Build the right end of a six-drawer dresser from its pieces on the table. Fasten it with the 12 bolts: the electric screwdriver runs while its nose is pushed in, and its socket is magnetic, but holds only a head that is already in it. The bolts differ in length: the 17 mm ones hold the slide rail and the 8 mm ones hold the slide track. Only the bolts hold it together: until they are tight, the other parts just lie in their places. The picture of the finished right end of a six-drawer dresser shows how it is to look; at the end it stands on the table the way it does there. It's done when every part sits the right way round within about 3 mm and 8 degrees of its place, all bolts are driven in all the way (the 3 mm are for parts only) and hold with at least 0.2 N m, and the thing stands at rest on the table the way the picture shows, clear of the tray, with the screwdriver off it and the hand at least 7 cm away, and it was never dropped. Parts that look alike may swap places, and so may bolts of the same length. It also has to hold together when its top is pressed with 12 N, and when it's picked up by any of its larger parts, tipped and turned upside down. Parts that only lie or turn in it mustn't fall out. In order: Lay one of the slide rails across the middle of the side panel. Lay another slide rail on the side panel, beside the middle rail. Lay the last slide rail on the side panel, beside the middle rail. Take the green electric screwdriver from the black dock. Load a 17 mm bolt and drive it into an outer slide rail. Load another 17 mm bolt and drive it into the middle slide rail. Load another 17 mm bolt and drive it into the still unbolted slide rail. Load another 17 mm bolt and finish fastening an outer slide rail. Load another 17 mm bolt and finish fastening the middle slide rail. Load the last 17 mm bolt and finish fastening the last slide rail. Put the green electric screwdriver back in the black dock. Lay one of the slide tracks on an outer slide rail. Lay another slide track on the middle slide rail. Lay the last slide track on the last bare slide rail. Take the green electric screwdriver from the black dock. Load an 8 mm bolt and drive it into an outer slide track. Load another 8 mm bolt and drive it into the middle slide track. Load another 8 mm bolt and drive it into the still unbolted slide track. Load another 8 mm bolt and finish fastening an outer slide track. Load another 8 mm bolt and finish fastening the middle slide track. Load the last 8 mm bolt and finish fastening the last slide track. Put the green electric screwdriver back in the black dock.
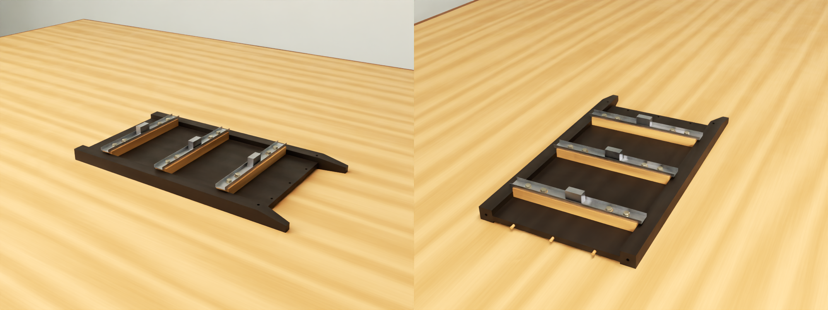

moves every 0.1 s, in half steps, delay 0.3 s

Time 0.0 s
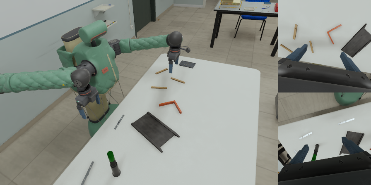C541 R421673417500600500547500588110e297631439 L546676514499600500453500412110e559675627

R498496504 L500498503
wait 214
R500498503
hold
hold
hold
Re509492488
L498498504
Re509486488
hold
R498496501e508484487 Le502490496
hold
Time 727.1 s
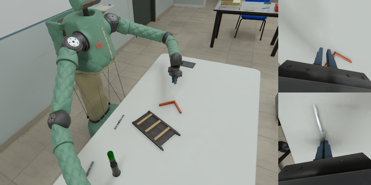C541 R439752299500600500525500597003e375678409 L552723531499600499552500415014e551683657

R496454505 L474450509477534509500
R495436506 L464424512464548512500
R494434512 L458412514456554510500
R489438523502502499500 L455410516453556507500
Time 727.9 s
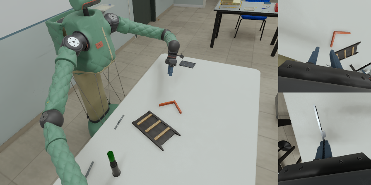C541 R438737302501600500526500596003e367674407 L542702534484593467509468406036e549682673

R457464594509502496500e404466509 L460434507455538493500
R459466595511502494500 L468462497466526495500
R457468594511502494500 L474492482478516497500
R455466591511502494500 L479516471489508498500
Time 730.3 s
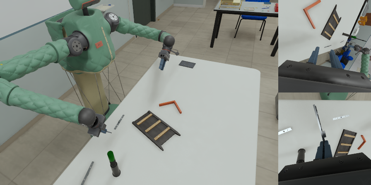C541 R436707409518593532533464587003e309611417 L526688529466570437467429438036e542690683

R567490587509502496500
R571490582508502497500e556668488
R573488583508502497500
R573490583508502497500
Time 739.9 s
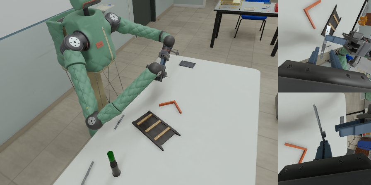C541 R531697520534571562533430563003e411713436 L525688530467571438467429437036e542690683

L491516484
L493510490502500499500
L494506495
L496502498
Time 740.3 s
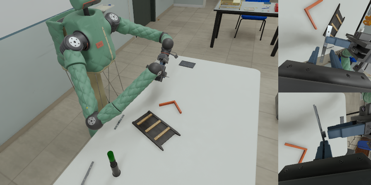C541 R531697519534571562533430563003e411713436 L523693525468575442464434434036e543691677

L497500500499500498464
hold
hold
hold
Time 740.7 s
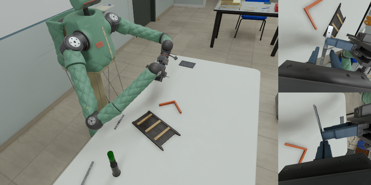C541 R531697520534571562533430563003e411713436 L523695524469575442464434434036e543692675

hold
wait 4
Le488532484
hold
hold
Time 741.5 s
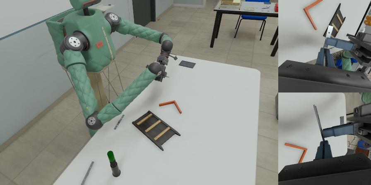C541 R531697519534571562533430563003e411713436 L523695524469575442464434434007e543692676

hold
hold
hold
hold
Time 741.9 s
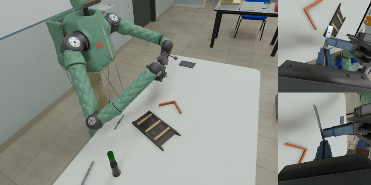C541 R531697519534571562533430563003e411713435 L523695524469575442463434434007e542696674

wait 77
R498496501500500500533
hold
hold
R497498500
hold
hold
R495492496
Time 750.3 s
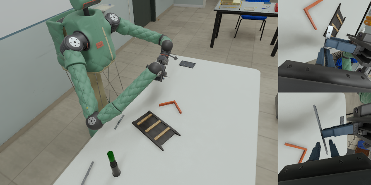C541 R531697520534571562533430563036e411713435 L523695524469575442464434434007e542696674

R489480486
R483464470
R476446458
R468444447499498498493 L494500492501504494500
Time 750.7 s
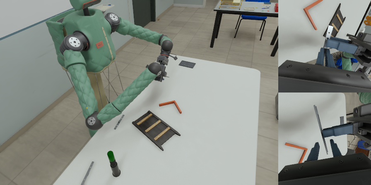C541 R530696519534571562533430563036e410713435 L523695524469575442464434434007e542696674

R456462440495494496500 L485510476501516484500
R444488432488488494500 L472524456501532472500
R435512426483480490500 L462538436503546460500
R428524419479476488500 L455546422504558452500
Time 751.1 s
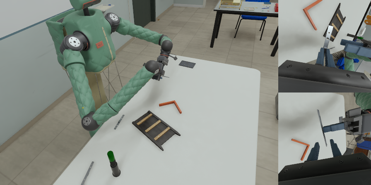C541 R525687509534571562532430564036e407708430 L522696523470576443460435435007e542695674

R427526422477476489500 L455542419506562451500
R427524422477476489500 L453540420507568452500
R428524426478476491500 L457542425508568457500
R427526425478474491500 L456546420510570460500
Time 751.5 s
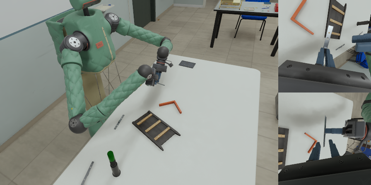C541 R512690493531576557517437576029e391702422 L515704509475585454424453455007e546695656

R427528422478474491500 L457548418513570463500
R428530419480474493500 L458544416512572466500e493458363
R425532416480472493500 L457542418515574469500
R428530419480472493500 L457538422515574474500
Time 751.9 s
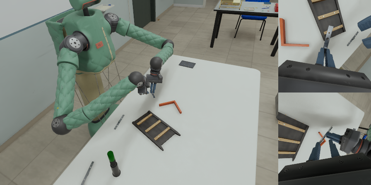C541 R497695477527582550499449586029e371694416 L505714492483594471402482497007e548689630

R429530423478472494500 L453542423518574477500
R429528423479472495500 L456544430519568481500
R430526422481472494500 L467544445515556487500
R431524424482472496500 L478544464508538491500
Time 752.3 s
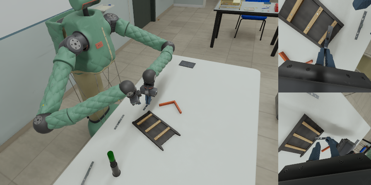C541 R482702459523588543478462590029e351684412 L497724474492599488412499548007e546680602

R431522427482472496500 L489548481504520495500
R429522428480472497500 L495548494502508499500
R427524425480470497500 L500540503
R427526425482470499500 L500522503
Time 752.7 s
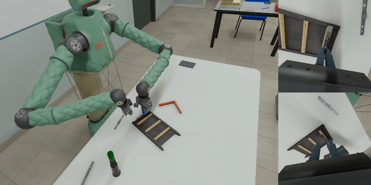C541 R467709443518592535459475588029e334670411 L490734463499600500435500576007e538676582

R426528420483470497500 L500508503
R425528416484470499500
R424526414483470500500
R427522418483470500500
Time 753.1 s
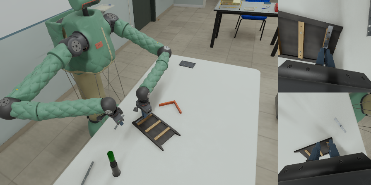C541 R452715427514596526440487579029e320651411 L490742463499600500436499577007e536680581

R429520421484470502500
R431522424484470502500
R432522428484470502500
R429520428485468503500
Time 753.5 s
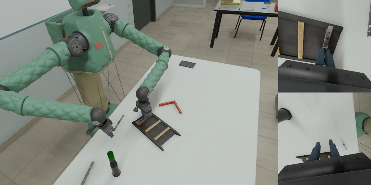C541 R437721409509598518424495565029e313629413 L490742463499600500436499577007e536680581

R427522425486468505500
R427526422486470505500
R432528421486472505500
R444530434488476504500
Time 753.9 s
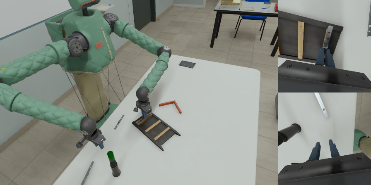C541 R423726393504599509412499547029e310614416 L490742463499600500436499577007e536680581

R461538454492482503500
R479542475496490501500
R491538492
R497524500
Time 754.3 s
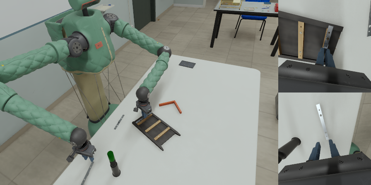C541 R410733377500600502404500529029e310609417 L490742463499600500436499577007e536680581

hold
hold
R500494503
hold
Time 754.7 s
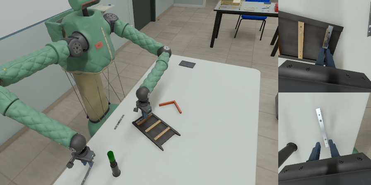C541 R408740375500600501404500526029e310613416 L490742463499600500436499577007e536680581

hold
hold
hold
hold
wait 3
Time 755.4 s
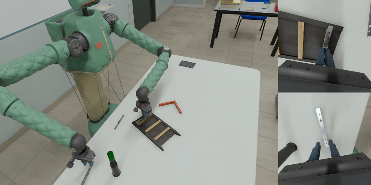C541 R408740375500600501404500526029e310614416 L490742463499600500436499577007e536680581

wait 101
L500500503
L502508506500500497500
L505516506500498497500
L502516506
L500512503
L500510503
L498508501
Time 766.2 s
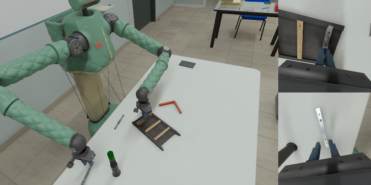C541 R408740375500600501404500526029e310614416 L491744463500600501436500576007e536681581

L498508501
hold
L502504503
L504502505
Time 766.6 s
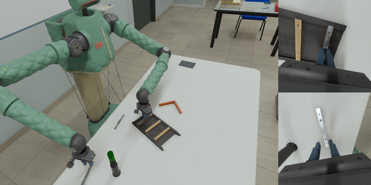C541 R408740375500600501404500526029e310614416 L491746463500600501435500576007e536682581

L498502501
R500496503498500501500 L497502500
L500502503
L502502506
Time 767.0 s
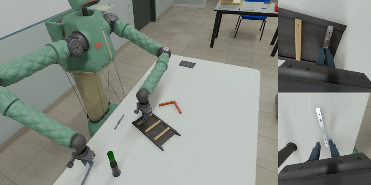C541 R408740375500600501404500526029e310614416 L491746463500600501435500576007e536682581

L497502502
L496502501
R500494503 L498502504
L500500507
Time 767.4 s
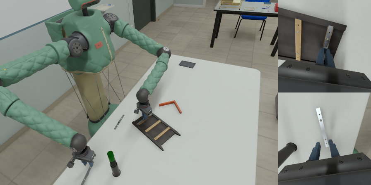C541 R409741375500600500404500526029e310614416 L491746463500600500435500576007e536682581

L498502504
L496502501
L498502501
L501502502
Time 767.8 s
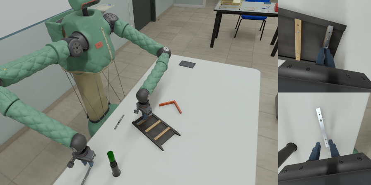C541 R409740375500600500404500526029e310614416 L491746463501600500435500576007e536682582

hold
hold
hold
hold
hold
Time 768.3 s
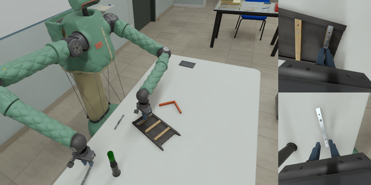C541 R408740375500600500404500526029e310614416 L491746463500600501435500576007e535682581

hold
Le455594506
hold
L496504505
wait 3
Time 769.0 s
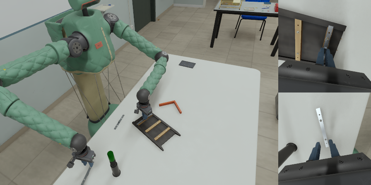C541 R409741375500600500404500526029e310614416 L491746463500600500435500576007e531693583

hold
hold
hold
hold
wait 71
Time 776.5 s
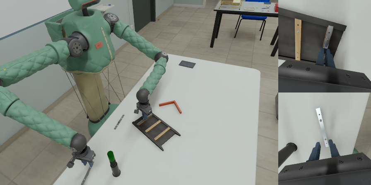C541 R409740375500600500404500526029e310614416 L491746463501600500435500576007e531694583

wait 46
L498502501
L499502498
L503500500
L505502504
L502500503
L497500500
L498500501
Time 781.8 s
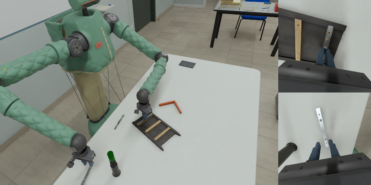C541 R409740375500600500404500526029e310614416 L491746463500600500435500576007e531694583

L502502506
L501502504
L496502501
L497500502
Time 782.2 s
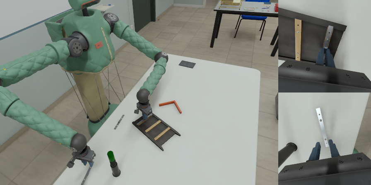C541 R409740375500600500404500526029e310614416 L491746463500600500435500576007e531694583

L502502506
L501500504
L496500501
L498502501
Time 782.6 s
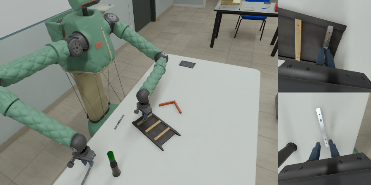C541 R409740375500600500404500526029e310614416 L491746463500600500435500576007e531694583

L502502503
hold
L501500502
hold
hold
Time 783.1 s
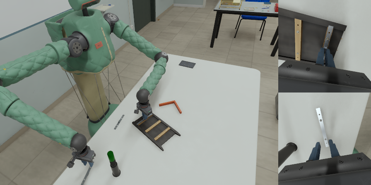C541 R409740375500600500404500526029e310614416 L491746463500600500435500576007e531694583

L500500503
hold
Le466550498
hold
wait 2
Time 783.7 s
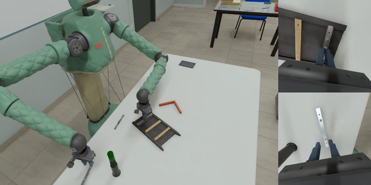C541 R409740375500600500404500526029e310614416 L491746463500600500435500576007e531694583

hold
hold
hold
hold
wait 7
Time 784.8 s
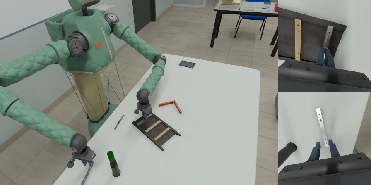C541 R409740375500600500404500526029e310614416 L491746463500600500435500576007e527700584

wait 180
R497506502
R497516502
R497528502
R497534502500500497500
R495536504
R497528502
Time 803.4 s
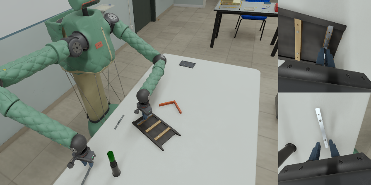C541 R408742375500600500404500526029e311615415 L491746463500600500435500576007e527700584

R498518504
R500510503
R500504503
hold
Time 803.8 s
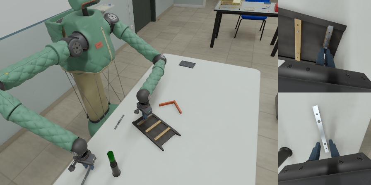C541 R408750375501600501404501526029e311620415 L491746463501600500435500576007e527700584

hold
hold
hold
hold
